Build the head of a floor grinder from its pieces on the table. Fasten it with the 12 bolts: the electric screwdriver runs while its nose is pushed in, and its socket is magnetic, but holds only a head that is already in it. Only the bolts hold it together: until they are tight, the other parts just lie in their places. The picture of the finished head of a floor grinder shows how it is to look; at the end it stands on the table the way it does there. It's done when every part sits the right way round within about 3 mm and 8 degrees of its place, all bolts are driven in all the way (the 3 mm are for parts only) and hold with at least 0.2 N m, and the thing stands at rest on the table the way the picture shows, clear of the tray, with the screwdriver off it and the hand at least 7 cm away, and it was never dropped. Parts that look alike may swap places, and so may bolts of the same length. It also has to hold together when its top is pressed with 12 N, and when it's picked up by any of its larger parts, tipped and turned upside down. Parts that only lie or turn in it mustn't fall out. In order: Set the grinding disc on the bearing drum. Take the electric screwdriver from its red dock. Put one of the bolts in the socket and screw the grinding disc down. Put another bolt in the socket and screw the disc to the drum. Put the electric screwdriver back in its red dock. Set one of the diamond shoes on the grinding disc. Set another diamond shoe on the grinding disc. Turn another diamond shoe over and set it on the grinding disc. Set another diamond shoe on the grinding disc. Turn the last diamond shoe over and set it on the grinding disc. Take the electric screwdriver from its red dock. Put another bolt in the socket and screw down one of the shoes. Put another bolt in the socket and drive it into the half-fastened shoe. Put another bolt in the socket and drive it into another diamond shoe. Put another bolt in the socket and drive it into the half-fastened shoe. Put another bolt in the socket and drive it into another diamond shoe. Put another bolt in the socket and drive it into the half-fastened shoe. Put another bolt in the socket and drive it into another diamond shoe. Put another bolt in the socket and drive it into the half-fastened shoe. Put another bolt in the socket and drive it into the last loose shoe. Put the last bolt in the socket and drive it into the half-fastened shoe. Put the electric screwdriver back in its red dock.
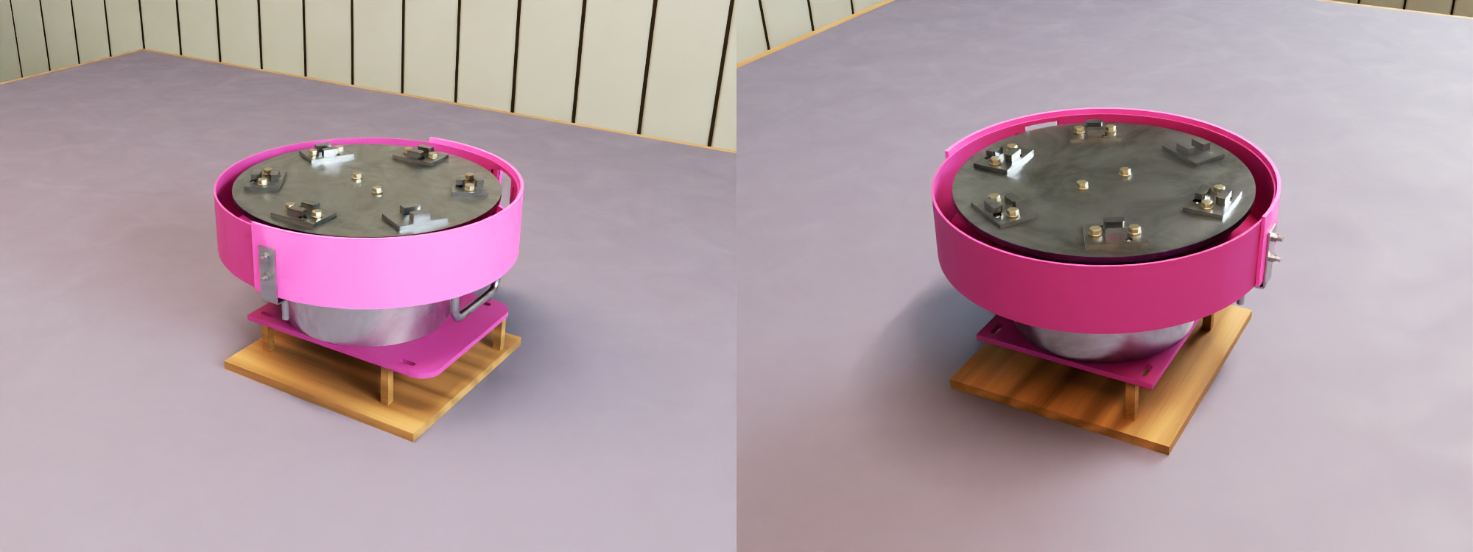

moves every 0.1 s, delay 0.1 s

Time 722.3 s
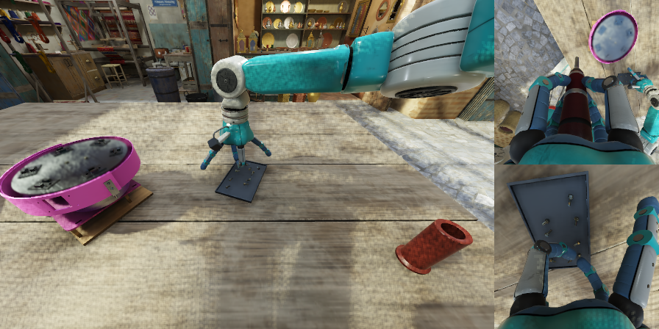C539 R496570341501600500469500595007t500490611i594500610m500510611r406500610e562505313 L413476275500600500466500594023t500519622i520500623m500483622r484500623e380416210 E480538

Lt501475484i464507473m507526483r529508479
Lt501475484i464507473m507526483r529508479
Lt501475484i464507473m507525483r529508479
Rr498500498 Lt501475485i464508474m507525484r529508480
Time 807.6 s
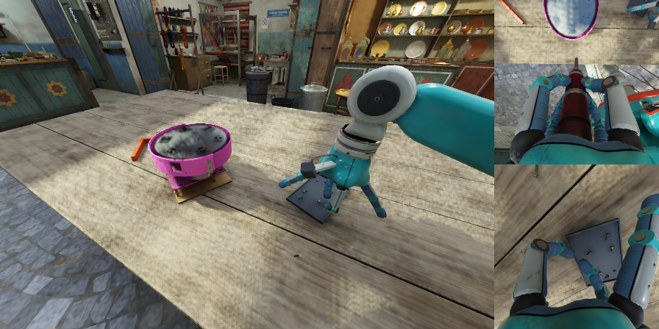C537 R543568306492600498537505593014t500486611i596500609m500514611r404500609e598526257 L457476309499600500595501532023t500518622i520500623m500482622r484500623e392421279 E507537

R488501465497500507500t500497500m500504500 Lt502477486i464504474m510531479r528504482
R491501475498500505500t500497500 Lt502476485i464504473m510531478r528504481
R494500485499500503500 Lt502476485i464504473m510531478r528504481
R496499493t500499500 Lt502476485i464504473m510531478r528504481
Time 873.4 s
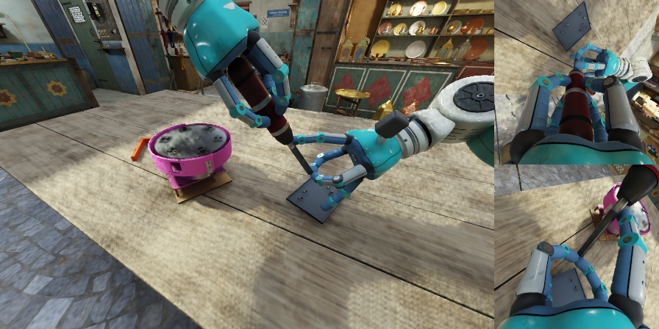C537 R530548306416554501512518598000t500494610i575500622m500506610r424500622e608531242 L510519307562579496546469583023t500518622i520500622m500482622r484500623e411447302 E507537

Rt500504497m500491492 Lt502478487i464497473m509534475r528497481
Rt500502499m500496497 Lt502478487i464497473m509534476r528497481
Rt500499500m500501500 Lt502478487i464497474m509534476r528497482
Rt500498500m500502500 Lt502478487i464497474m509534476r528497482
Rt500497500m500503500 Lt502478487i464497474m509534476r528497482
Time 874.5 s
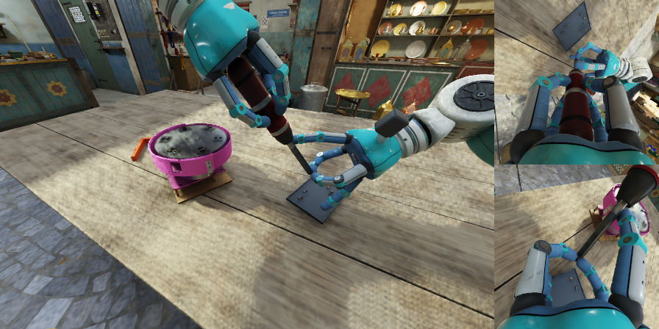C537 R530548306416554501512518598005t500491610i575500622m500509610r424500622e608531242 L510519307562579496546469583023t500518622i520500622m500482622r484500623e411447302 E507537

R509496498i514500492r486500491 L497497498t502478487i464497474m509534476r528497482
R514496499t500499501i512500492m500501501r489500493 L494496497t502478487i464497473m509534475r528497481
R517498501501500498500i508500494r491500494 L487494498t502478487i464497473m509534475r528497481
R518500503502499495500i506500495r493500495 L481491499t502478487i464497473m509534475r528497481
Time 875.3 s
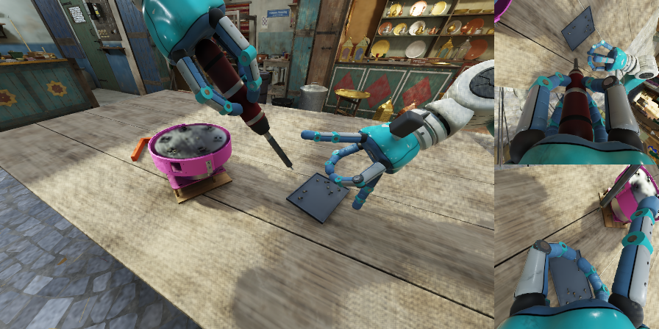C537 R540551309427569501511511599007t500490611i593500611m500510611r405500609e613526246 L499514308559580496546470583023t500518622i520500622m500482622r484500623e400445298 E507537

R490523517505493465500r498500498 L471483523500501524500t502478487i464497473m509534475r528496481
R490522517504492464500m500501500r497500497 L467489528500501529500t502478487i464497473m509534475r528496481
R491520515502492468500 L468493528500500528500t502478487i464497474m509534476r528496482
R492519512501494474500 L472494524501500525500t502478487i464497473m509534475r528496481
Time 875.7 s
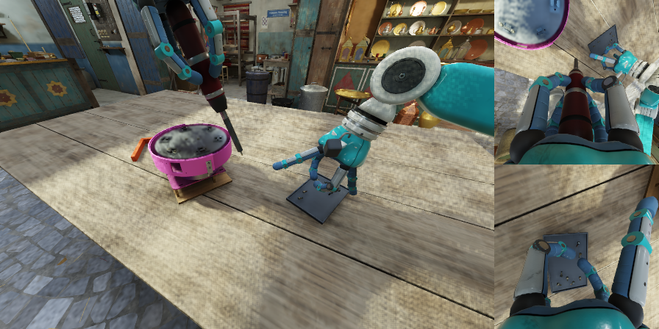C537 R538562316471596500502501600009t500489611i593500611m500511611r406500610e603517264 L486508317530595496554487583023t500518622i520500622m500482622r484500623e404436296 E507537

R494515506501496483500r498500498 L481497516501500518500t502478487i464497473m509534475r528496481
R497509502501497491500 L490498509501500511500t502478487i464497473m509534475r528496481
R499504500501499496500 L495499504t502478487i464497474m509534476r528497482
Lt502478487i464497474m509534476r528497482
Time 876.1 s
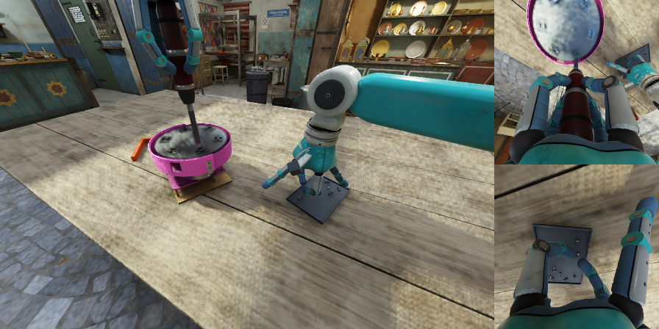C537 R536569320499600500495500600010t500489611i593500611m500512611r406500610e591514272 L476507325502600496556502583023t500518622i520500622m500482622r484500623e412433297 E507537

Lt502478487i464497473m509534475r528497481
L500498499t502478487i464497473m509534475r528497481
R500499499 Lt502478487i464497474m509534476r528497482
L500498499500500501500t502478487i464497474m509534476r528497482
Lt502478487i464497474m509534476r528497482
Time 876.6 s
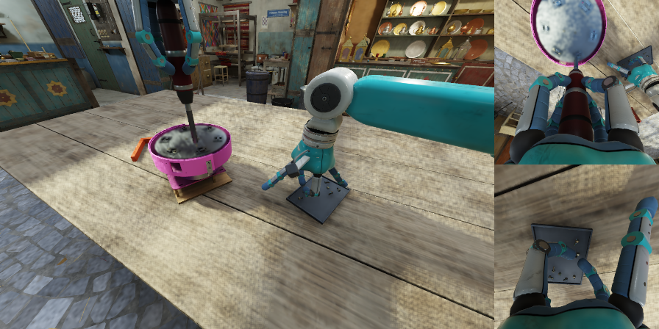C537 R536570320500600501495499600010t500489611i593500611m500512611r406500611e590514272 L476507326502600497556502583023t500518622i520500622m500482622r484500623e412433297 E507537

Lt502478487i464497473m509534475r528497481
Lt502478487i464497473m509534475r528497481
Lt502478487i464497474m509534476r528497482
L500498499t502478487i464497474m509534476r528497482
L500499499t502478487i464497474m509534476r528497482
L499501500t502478487i464497473m509534475r528497481
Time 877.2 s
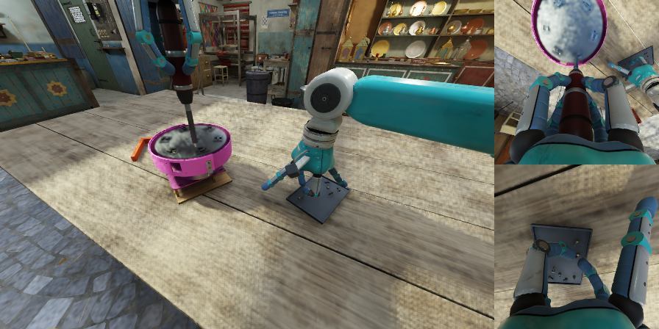C537 R536570320500600500495500600010t500489611i593500611m500512611r406500611e590514272 L476507326501600497556502583023t500518622i520500622m500482622r484500623e412433298 E507537

L498503501t502478487i464497473m509534475r528497481
L499504500t502478487i464497474m509534476r528497482
L500503499t502478487i464497474m509534476r528497482
L500502498t502478487i464497474m509534476r528497482
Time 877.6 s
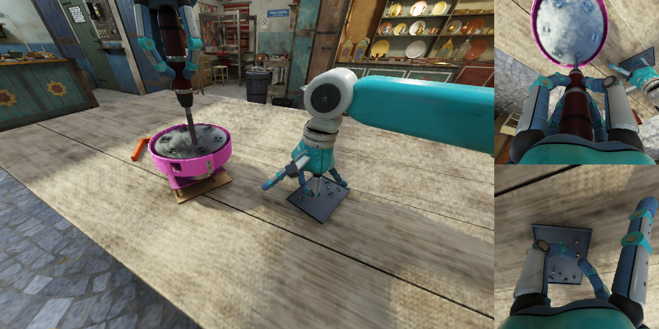C537 R536570320500600500495500600010t500489611i593500611m500512611r406500611e590514272 L475509327501600497556502583023t500518622i520500622m500482622r484500623e412434298 E507537

L500501499t502478487i464497474m509534475r528497482
L500501499t502478487i464497474m509534475r528497482
L500501499t502478487i464497474m509534476r528497482
Lt502478487i464497474m509534476r528497482
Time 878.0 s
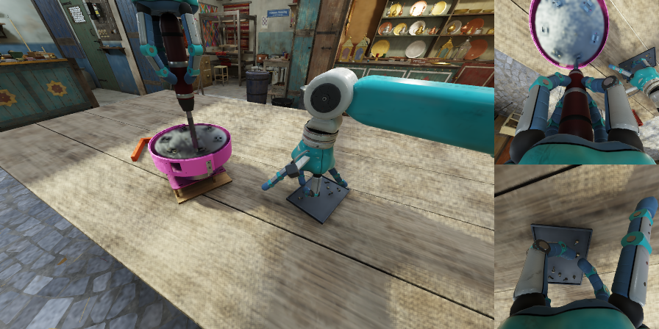C537 R536570320500600500495500600010t500489611i593500611m500512611r406500611e590514272 L475511327501600497556502583023t500518622i520500622m500482622r484500623e413435298 E507537

Lt502478487i464497474m509534475r528497482
Lt502478487i464497474m509534475r528497482
Lt502478487i464497474m509534475r528497482
Lt502478487i464497474m509534476r528497482
Lt502478487i464497474m509534476r528497482
Lt502478487i464497474m509534476r528497482
Lt502478487i464497474m509534475r528497482
L500498499t502478487i464497474m509534475r528497482
L500500499t502478487i464497474m509534476r528497482
L500502499t502478487i464497474m509534476r528497482
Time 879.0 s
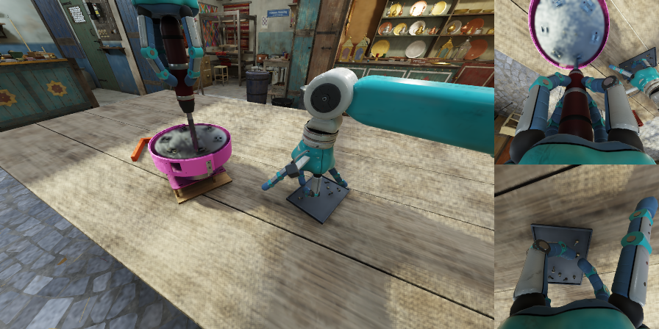C537 R536570320500600500495500600010t500489611i593500611m500512611r406500611e590514272 L475512327501600497556502583023t500518622i520500622m500482622r484500623e413435298 E507537

L500501499t502478487i464497474m509534476r528497482
Lt502478487i464497474m509534476r528497482
L499500499t502478487i464497474m509534476r528497482
Lt502478487i464497474m509534476r528497482
Lt502478487i464497474m509534476r528497482
L500501499t502478487i464497474m509534476r528497482
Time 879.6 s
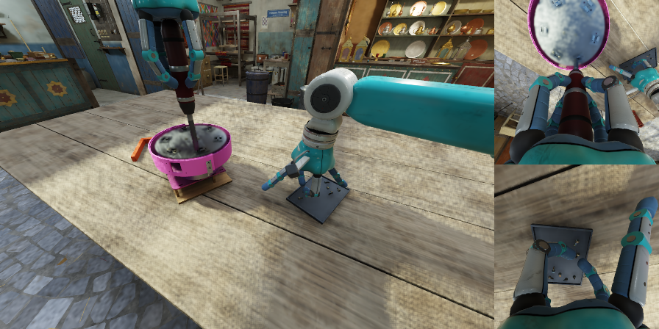C537 R536570320500600501495499600010t500489611i593500611m500512611r406500611e590514272 L475512327501600497556502583023t500518622i520500622m500482622r484500623e413436299 E507537

L500502499t502478487i464497474m509534476r528497482
L499502499t502478487i464497474m509533476r528497482
L499502499t502478487i464497474m509533476r528497482
Lt502478487i464497474m509534476r528497482
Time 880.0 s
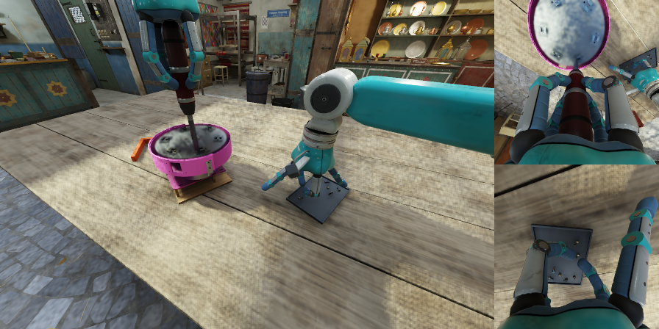C537 R536570320500600501495499600010t500489611i593500611m500512611r406500611e590514272 L475513327501600497556502583023t500518622i520500622m500482622r484500623e413436299 E507537

L500503499t502478487i464497474m509534476r528497482
Lt502478487i464497474m509533476r528497482
L499502499t502478487i464497474m509533477r528497482
L499502499t502478487i464497474m509533477r528497482
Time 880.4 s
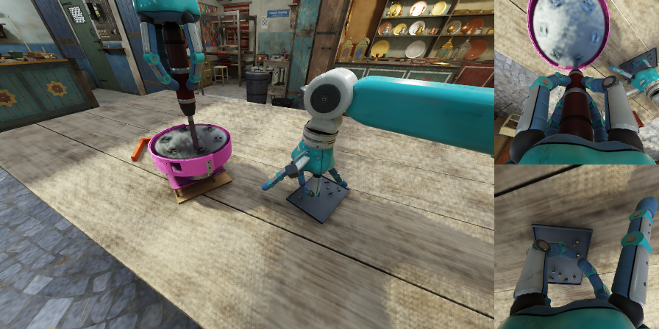C537 R536570320500600501495499600010t500489611i593500611m500512611r406500611e590514272 L476513327501600497556502583023t500518622i520500622m500482622r484500623e413436299 E507537

Lt502478487i464497474m509534476r528497482
L499503499t502478487i464497474m509534476r528497482
Lt502478487i464497474m509533476r528497482
Lt502478487i464497474m509533477r528497482
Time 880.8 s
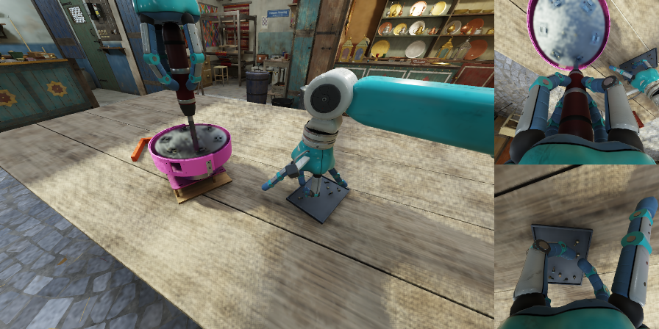C537 R536570320500600501495499600010t500489611i593500611m500512611r406500611e590514272 L475513327501600497556502583023t500518622i520500622m500482622r484500623e413436299 E507537

Lt502478487i464497474m509533477r528497482
R500502499500502500500 Lt502478487i464497474m509534476r528497482
R499507499500504500500 Lt502478487i464497474m509534476r528497482
R498509499500505500500 L499503499t502478487i464497474m509533476r528497482
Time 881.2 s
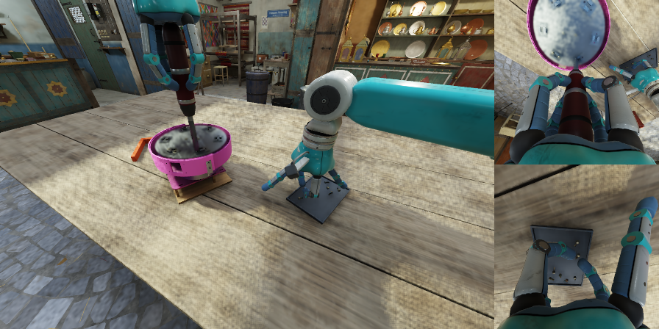C537 R536571320500600501498499600010t500489611i593500611m500512611r406500611e590514272 L475513327501600497556502583023t500518622i520500622m500482622r484500623e413436299 E507537

R499510499500505500500 Lt502478487i464497474m509533477r528497482
R499508498500504500500 Lt502478487i464497474m509533477r528497482
R499506498500504500500 Lt502478487i464497474m509533476r528496482
R499505499 L499503499t502478487i464497474m509534476r528496482
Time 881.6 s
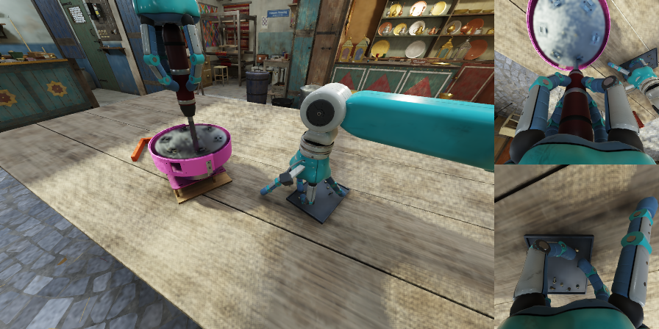C537 R535576320500600500505500600010t500489611i593500611m500512611r406500611e588517271 L475513327501600497556502583023t500518622i520500622m500482622r484500623e413436299 E507537

R500504499 Lt502478487i464497474m509534476r528496482
R501503500 Lt502478487i464497474m509533477r528496482
R501503500 Lt502478487i464497474m509533477r528496482
R500504499 Lt502478487i464497474m509533477r528496482
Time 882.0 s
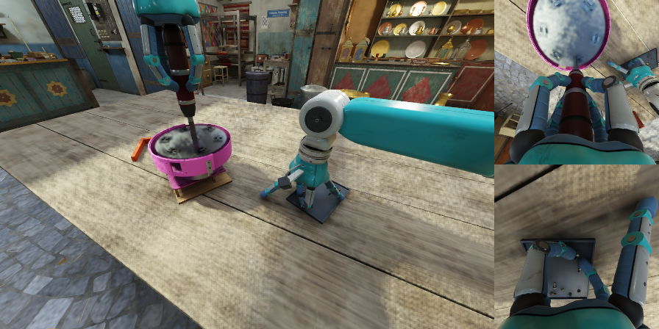C537 R535578320500600500506500600010t500489611i593500611m500512611r406500610e588517270 L475514327501600497556502583023t500518622i520500622m500482622r484500623e413436299 E507537

R501505499r498500498 L500503499t502478487i464497474m509534476r528496482
R501505499r498500498 Lt502478487i464497474m509534476r528496482
Rt500504501m500496501r499500499 Lt502478487i464497474m509534476r528496482
Lt502478487i464497474m509533477r528496482
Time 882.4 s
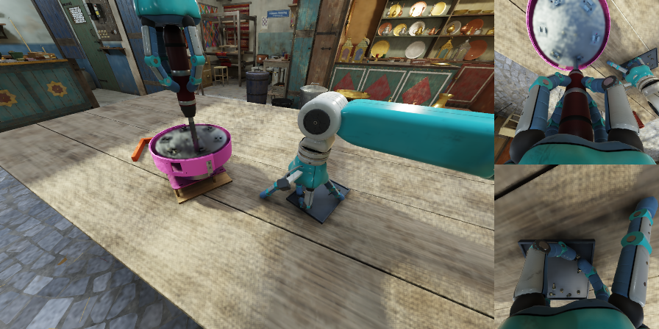C537 R535579320501600501506499600009t500489610i593500611m500511610r404500609e588518271 L476514327501600497556502583023t500518622i520500622m500482622r484500623e413437300 E507537

Rt500504501 L499503500t502478487i464497474m509533477r528496482
Rt500504500m500495500 Lt502478487i464497474m509533476r528496482
Rt500504500m500496500 L499503499t502478487i464497474m509534476r528496482
Rt500501501m500500501 Lt502478487i464497474m509534476r528496482
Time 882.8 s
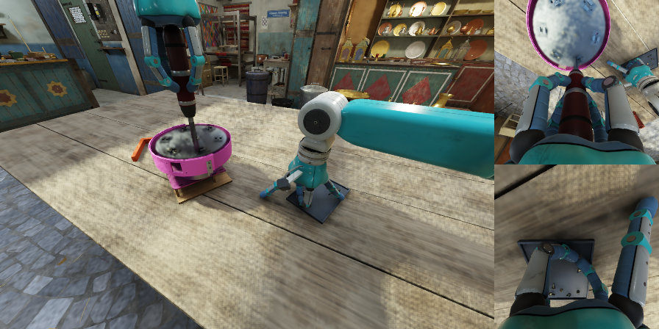C537 R535578320501600501506499600000t500495610i593500611m500507611r404500609e588518271 L475514327501600497556502583023t500518622i520500622m500482622r484500623e413437300 E507537

R501502497t500501499i503500498m500497498 Lt502478487i464497474m509534476r528496482
R501498497t500502498i501500499m500495497r502500502 Lt502478487i464497474m509533476r528496482
R501492497i499500500m500494496r503500503 Lt502478487i464497474m509533477r528496482
R500485499t500503498i498500502 L499503499t502478487i464497474m509533477r528496482
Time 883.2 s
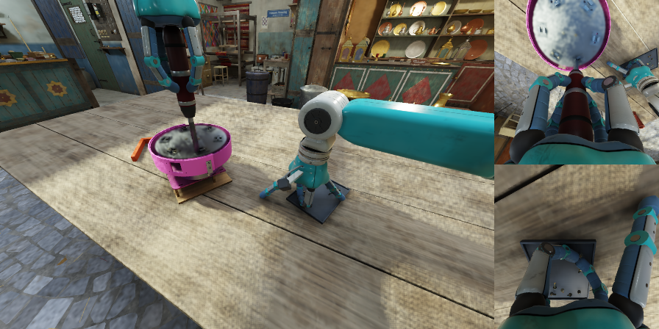C537 R535578319501600500506500600000t500495610i594500611m500507611r405500610e588518270 L475514327501600497556502583023t500518622i520500622m500482622r484500623e413437299 E507537

R499484500t500504497i495500504m500494496r503500503 Lt502478487i464497474m509533476r528496482
Ri495500504m500493495r503500503 Lt502478487i464497474m509534476r528496482
R500497500t500505497m500492495r504500503 Lt502478487i464497474m509534476r528496482
Rt500505496i496500503m500491494 Lt502478487i464497474m509533477r528496482
